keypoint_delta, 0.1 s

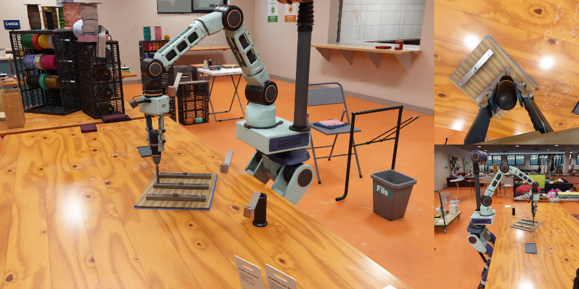R -233 436 1343, -1 100 0, -82 -1 58, 35. Base. Camera 620, -1 31 95, 100 2 0

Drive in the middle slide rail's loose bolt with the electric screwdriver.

R500504500492501506508501494 B500500500
